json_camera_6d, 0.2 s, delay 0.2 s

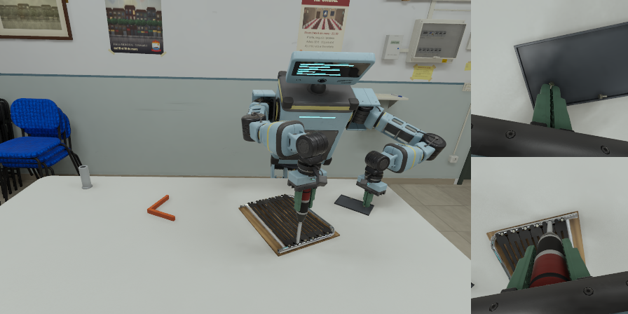R 219 155 875, -2 92 39, -91 14 -38, 37. L 581 208 1202, -3 92 39, -46 -35 81, 2. Base. Camera 654, 2 -92 -38
{"right": {"position": [0.219, 0.155, 0.875], "rotation": [0.405, 0.365, -0.838, -0.914, 0.140, -0.381], "gripper": 0.037}, "left": {"position": [0.581, 0.208, 1.202], "rotation": [-0.886, 0.158, -0.436, -0.463, -0.354, 0.813], "gripper": 0.002}, "base": [0.000, 0.000, 0.000]}

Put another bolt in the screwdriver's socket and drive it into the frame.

{"right": {"position": [0.220, 0.155, 0.875], "rotation": [0.405, 0.364, -0.839, -0.914, 0.141, -0.380], "gripper": 0.027}, "left": {"position": [0.581, 0.209, 1.203], "rotation": [-0.885, 0.157, -0.438, -0.464, -0.355, 0.811], "gripper": 0.003}, "base": [0.000, 0.000, 0.000]}
